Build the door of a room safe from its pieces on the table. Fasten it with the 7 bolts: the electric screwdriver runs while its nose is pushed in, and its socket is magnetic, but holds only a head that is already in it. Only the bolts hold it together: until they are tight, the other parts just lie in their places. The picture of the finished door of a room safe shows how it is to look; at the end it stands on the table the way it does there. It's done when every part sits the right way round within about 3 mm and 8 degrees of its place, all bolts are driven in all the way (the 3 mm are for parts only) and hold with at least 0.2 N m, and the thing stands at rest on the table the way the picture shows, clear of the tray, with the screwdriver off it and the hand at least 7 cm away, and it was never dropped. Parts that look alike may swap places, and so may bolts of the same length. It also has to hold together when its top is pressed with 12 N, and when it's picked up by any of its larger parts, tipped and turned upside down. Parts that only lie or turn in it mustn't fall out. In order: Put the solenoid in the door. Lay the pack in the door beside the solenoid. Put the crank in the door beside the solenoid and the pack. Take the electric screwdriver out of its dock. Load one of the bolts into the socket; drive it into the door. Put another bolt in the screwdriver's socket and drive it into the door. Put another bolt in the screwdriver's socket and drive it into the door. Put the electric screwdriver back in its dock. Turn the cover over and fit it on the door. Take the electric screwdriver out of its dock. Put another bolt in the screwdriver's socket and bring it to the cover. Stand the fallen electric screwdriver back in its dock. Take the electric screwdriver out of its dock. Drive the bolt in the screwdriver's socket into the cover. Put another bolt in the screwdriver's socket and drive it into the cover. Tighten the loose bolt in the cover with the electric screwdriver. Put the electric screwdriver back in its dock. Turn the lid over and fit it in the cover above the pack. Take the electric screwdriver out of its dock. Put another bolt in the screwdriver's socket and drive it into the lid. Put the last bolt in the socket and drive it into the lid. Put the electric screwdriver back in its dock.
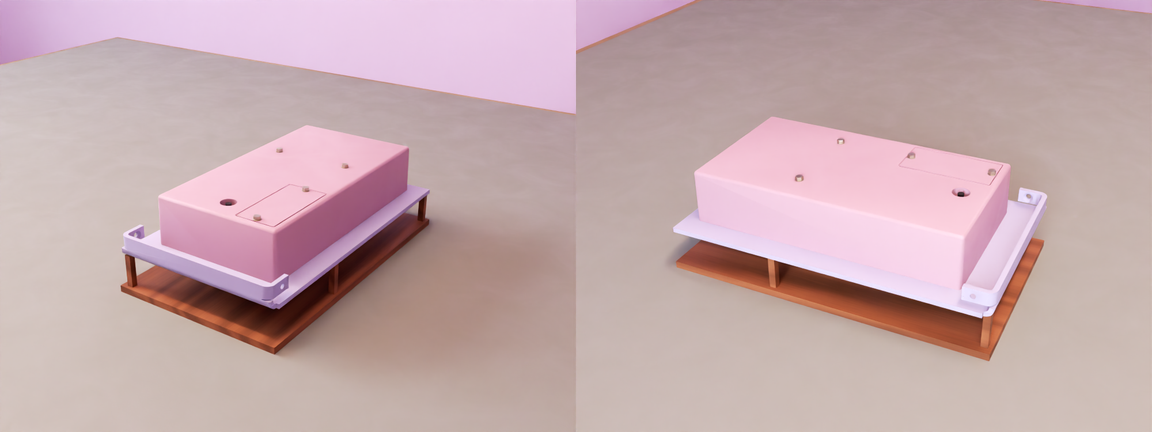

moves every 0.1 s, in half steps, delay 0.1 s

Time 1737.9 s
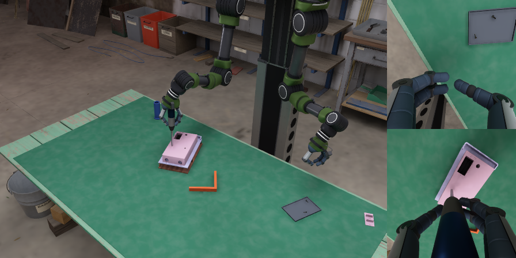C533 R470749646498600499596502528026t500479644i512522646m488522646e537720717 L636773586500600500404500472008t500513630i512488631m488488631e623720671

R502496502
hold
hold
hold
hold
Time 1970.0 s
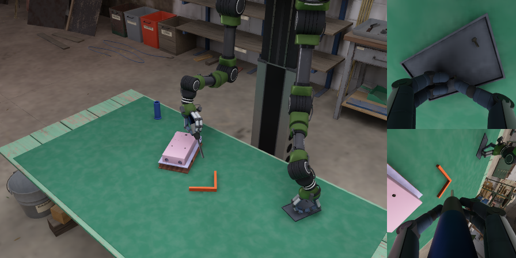C533 R499753631527564428561430461026t500479644i512522646m488521646e547722731 L617805543489599495599510489009t500513629i512487631m488488631e622716626

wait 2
L502504502t500505504
L502500502t500499502i500504500m500504500
Lt500496501i500505500m500505500
Lt500495500i500505500m500505500
Lt500494500i500505500m500505500
Lt500499499i500501499m500502499
Lt500496497i500504498m500504498
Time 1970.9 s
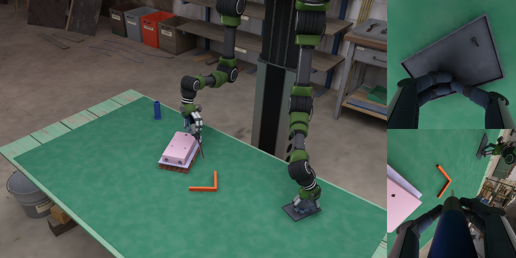C533 R499753631527564428561431461026t500479644i512522646m488521646e547722731 L617806543489599496599510489000t500507629i512494630m488494630e622716626

L500498502t500492494i500507496m500507496
Lt500490493i500509495m500508495
Lt500492495i500507496m500507496
L502496502
Lt500493496
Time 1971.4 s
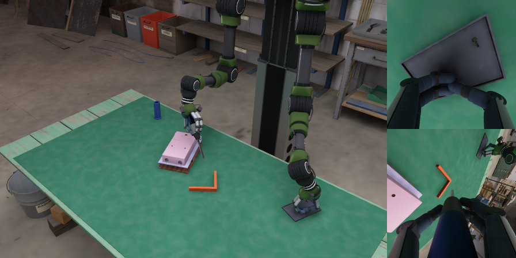C533 R499753631527564428561431461026t500479644i512522646m488521646e547722731 L617806542489599495599511489000t500503626i512497629m488498629e622716626

L502496502i500506497
hold
L500494502m500506497
L500492502
L500492502
L500492502
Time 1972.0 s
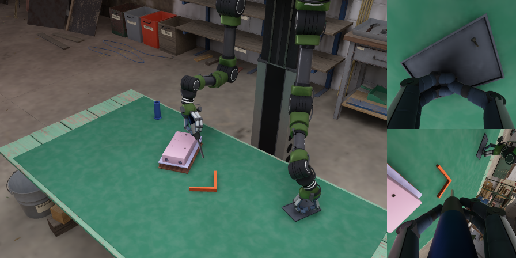C533 R499753631527564428561430461026t500479644i512522646m488521646e547722731 L617805543489599495599511489000t500503627i512497629m488498629e622716627

hold
hold
hold
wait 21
R499492506502498498500 L499488504498498502500t500492495i500507496m500507496
R496484509506496499500 L497476506497496504500
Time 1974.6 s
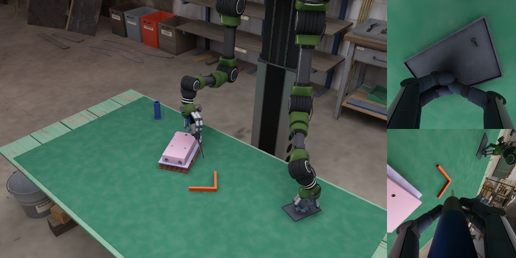C533 R499753631528564428561430461026t500479644i512522646m488521646e547722731 L617804543489599495599511489000t500503627i512497629m488498629e622717627

R497484506508496499500 L488466512496490509500
R500494498 L478466519497484516500t500493496i500506497m500506497
R505502493 L469470525497480520500m500505497
L463476528496476522500t500494496
R502500498 L458480531496476522500t500495498i500504498m500504498
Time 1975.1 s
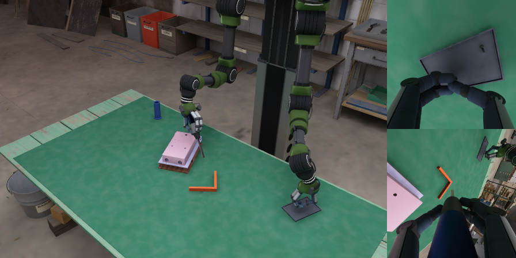C533 R499752630529567431561432460026t500479644i512523646m488521646e545722729 L612798546479597491598521500000t500503627i512497630m488498630e624718633

L456484531498474522500
L454484530500476520500t500496498m500503498
L454484528500474520500t500499499i500502499m500501499
L454484528500474520500
L454484528502474521500t500498499m500503499
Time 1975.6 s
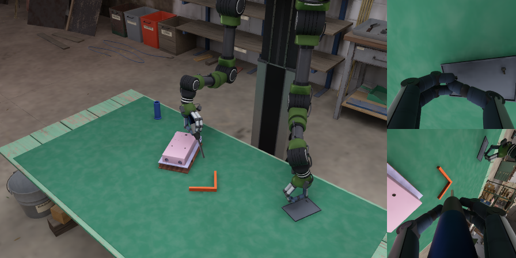C533 R499753630529567431561432460026t500479644i512523646m488521646e545722729 L603795551468594485592534517000t500503628i512497630m488496630e624720639

L454486530502474521500t500496498i500504498m500504498
L454486530505474519500
L454486532505474519500t500498499i500502499m500503499
L452488532507474519500t500499500m500502499
L451488534507474518500i500501499
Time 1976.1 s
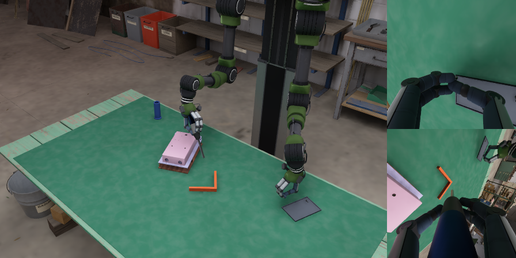C533 R499753630529567431561432460026t500479644i512523646m488521646e545722729 L594793556461590482584543532000t500503628i512497630m488497631e625721643

L452486532507474518500m500501499
L452486532509474516500t500501500
L452486530509474516500t500500499
L452486530511474516500t500488491i500510493m500511493
L450486530511474516500t500490494i500508495m500509495
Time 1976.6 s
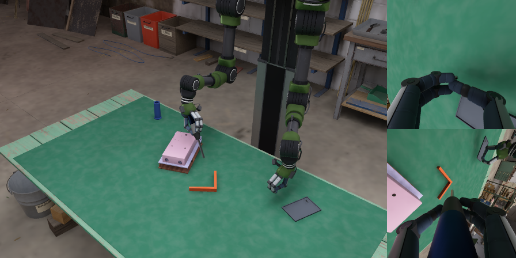C533 R499753630529566431561432460026t500479644i512523646m488521646e545722729 L584790562455587479572549549000t500503628i512497630m488497630e625721646

L450486532514474515500t500499499i500502499m500501499
L449486534516474515500t500501501i500501500m500499500
L449486534516474513500
L450486532516474513500t500498499i500502499m500502499
L450486532516476511500
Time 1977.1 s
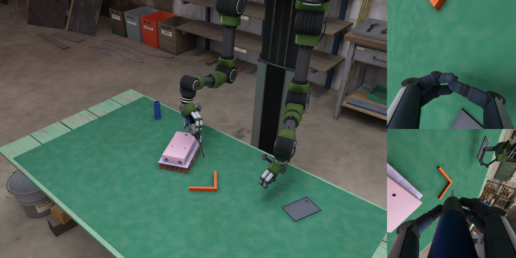C533 R499753630529566431561432460026t500479644i512523646m488521646e545722729 L574788568451584479557550566000t500504628i512497631m488497630e625721648

L452486532518476511500
L451486534521476510500
L451486534521476510500
L450486532521476510500
L448484531521478508500
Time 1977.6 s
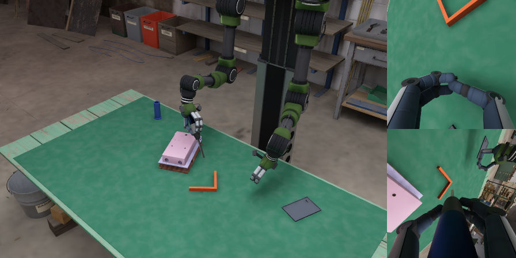C533 R499753630529566431561432460026t500479644i512523646m488521646e545722729 L564785574449584481542543580000t500503628i512497631m488497630e624721648

L448484531523478508500
L449484534523480506500
L449486534525480507500
L449486534526480505500
L450484532526480503500
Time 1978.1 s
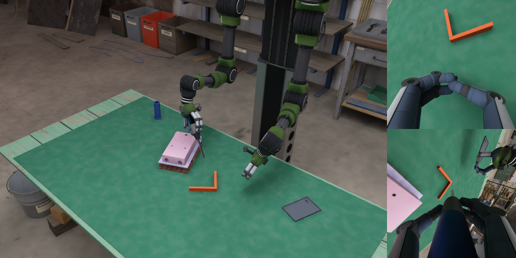C533 R499753630529566431561432460026t500479644i512523646m488521646e545722729 L554783580448584487527531591000t500503628i512497631m488497630e622721646

L448484531526482503500
L448484531528482503500
L448484531528484501500
L450484532528484501500
L450484530529486499500
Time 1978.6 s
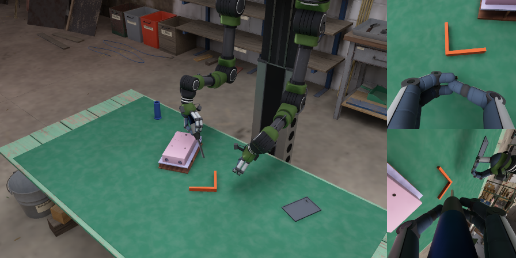C533 R499753630529566431561432460026t500479644i512523646m488521646e545722729 L543780586449586496516514598000t500503628i512497631m488497630e618720642

L448486531529486499500
L448488531529486497500
L446486531529488497500
L448486529531488497500
L448486529531490495500
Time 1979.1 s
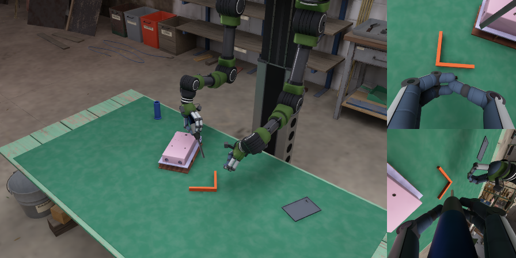C533 R499753630529566431561432460026t500479644i512523646m488521646e545722729 L533778592450586508507494600000t500503628i512497631m488497630e613718637

L450488532531492495500
L450488532532492493500
L448490531530494493500
L450492530530494493500
L453496526525496494500
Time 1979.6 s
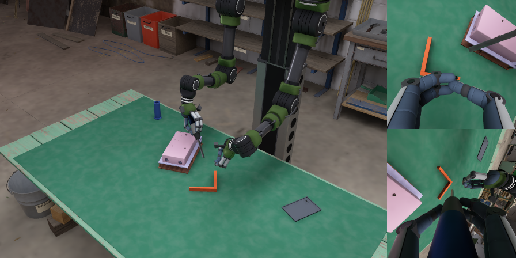C533 R499753630529566431561432460026t500479644i512523646m488521646e545722729 L523776598453585524501474596000t500503628i512497631m488497630e605715631

L461500524523496496500
L470504521517498495500
L479508517513498496500
L486510512
L494510509
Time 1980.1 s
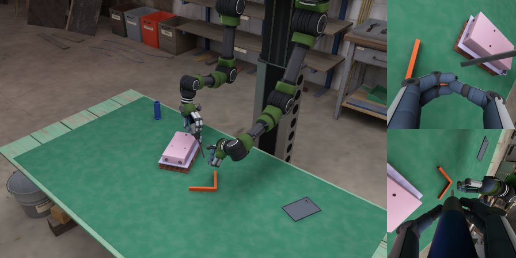C533 R499753630529566431561432460026t500479644i512523646m488521646e545722729 L516777602456583533498462592000t500503628i512497631m488497630e599712627

hold
hold
hold
hold
hold
hold
hold
hold
hold
hold
hold
hold
Ri500483494
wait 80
L498498500504502503500
L494500501507504507500
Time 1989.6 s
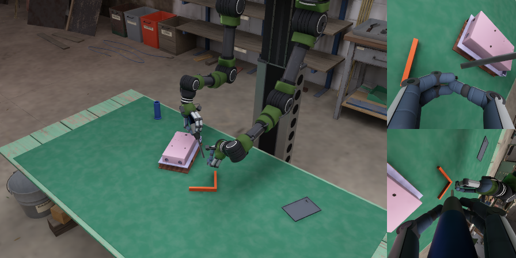C533 R499753630529566431561432460026t500479644i512522646m488521646e545722729 L516778603456583534498462592000t500503628i512497631m488497630e599712627

L490500500512506512500
L488504500516508515500
L486504500518508515500
L488502500518508513500
L487500502514506511500
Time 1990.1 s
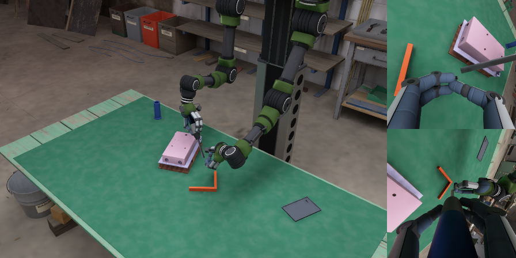C533 R499753630529566431561432460026t500479644i512522646m488521646e545722729 L513779602450574545507452587000t500503628i512497631m488497630e593706619

L487498504511506508500
L489498506507504505500
L490496508
L494494509
L499490508
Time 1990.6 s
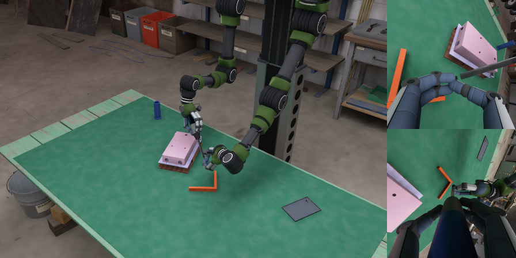C533 R499753630529566431561432460026t500479644i512522646m488521646e545722729 L511778603449571549510448585000t500503628i512497631m488497630e587700613

L501492506
hold
L501498504
L501500504
L501500504
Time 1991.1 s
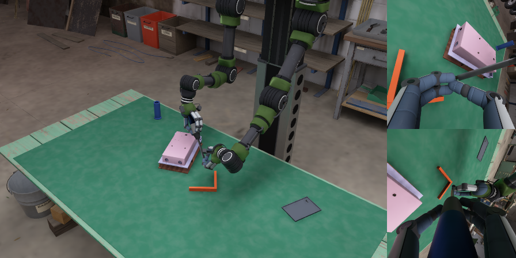C533 R499753630529566431561432460026t500479644i512522646m488521646e545722729 L510778604449571549510448585000t500503628i512497631m488497630e588701614

L501500504
L501500504496500501500
L503498505488502498500
L504496503480502497500
L504494503474502495500
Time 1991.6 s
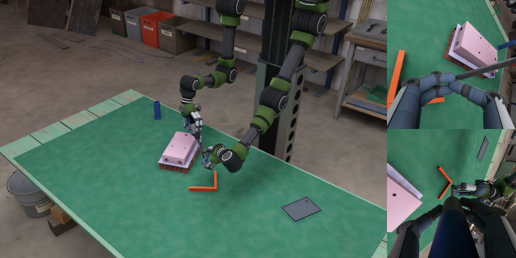C533 R499753630529567431561432460026t500479644i512522646m488521646e545722729 L510778604450574545510454588000t500503628i512497631m488497630e590704617

L502492500470502495500
L502494500472504495500
L500494500476504496500
Li500501499
hold
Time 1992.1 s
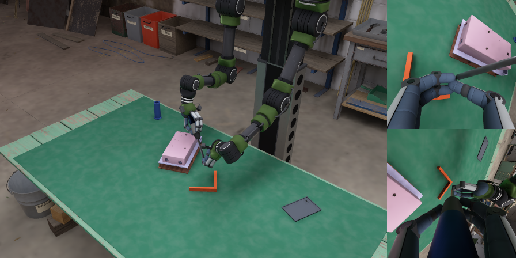C533 R499753630529566431561432460026t500479644i512522646m488521646e545722729 L511778603453582534511467594000t500503628i512497631m488497630e594709624

hold
Li500502499
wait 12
L502498502500498502500
L502498502499496504500
L502498502497494506500
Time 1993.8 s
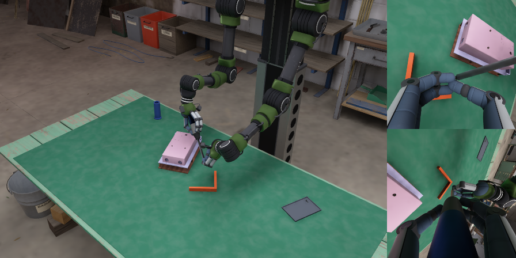C533 R499753630529566431561432460026t500479644i512522646m488521646e545722729 L510778603453582533511468594000t500503628i512497630m488497630e595709625

L504498503496492509500
L503500505496488513500
L502500502495486515500
L501500504495484517500
L502500502493484517500
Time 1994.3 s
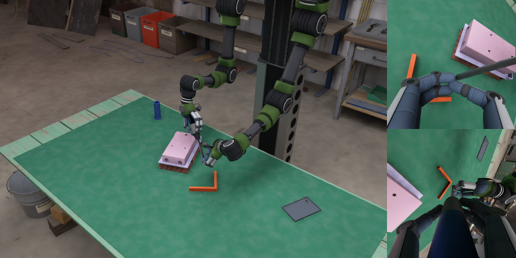C533 R499753630529566431561432460026t500479644i512522646m488521646e545722729 L510778604445579528507471596000t500503628i512497630m488497630e600713629

L503500505493484519500
L504500503493484519500
L502500502493484519500
L502500502493484517500
L502500502493486517500
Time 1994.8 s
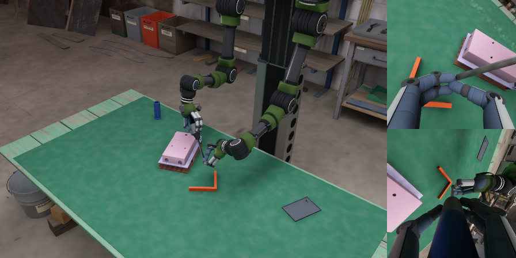C533 R499753630529567431561432460026t500479644i512522646m488521646e545722729 L510778604433573518499476597000t500503628i512497630m488497630e607717636

L502498502495486517500
L502498502496488513500
L502498502496490511500
hold
hold
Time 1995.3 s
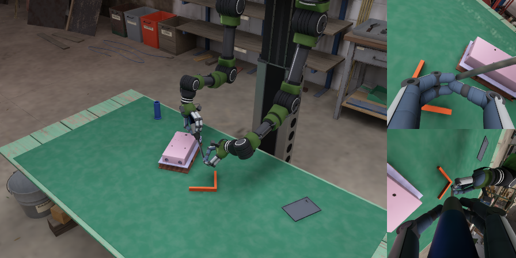C533 R499753630529566431561432460026t500479644i512522646m488521646e545722729 L510778603426566509493479598000t500503628i512497630m488497630e611719640

hold
L502500502
hold
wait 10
L502498502500498502500
L502498502499496504500
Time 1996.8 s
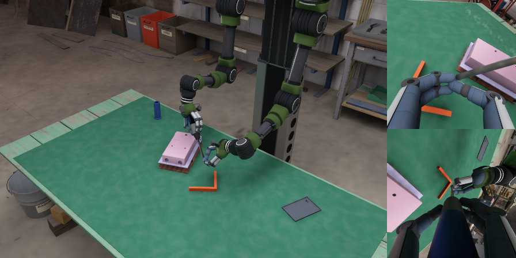C533 R499753630529567431561432460026t500479644i512523646m488521646e545722729 L510778604425565508493479598000t500503628i512497630m488497630e612719640

L502498502497492508500
L502498502496490511500
L501500504493488515500
L501500504493486517500
L501500504493484519500
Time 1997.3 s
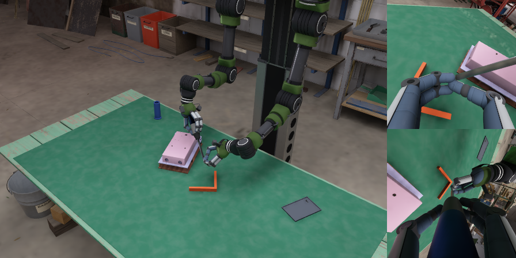C533 R499753630529566431561432460026t500479644i512523646m488521646e545722729 L510778604420560501488481597000t500503628i512497630m488497630e615720643

L502498502493484519500
L502500502495484519500
L500500502493484517500
L501500504495484517500
L502500502493484517500
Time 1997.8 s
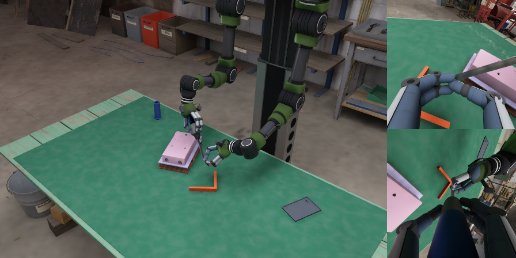C533 R499753630529567431561432460026t500479644i512523646m488521646e545722729 L509778604414551491480483597000t500503628i512497630m488497630e619721648

L502500502493484517500
L502500502493486515500
L502500502496488513500
hold
hold
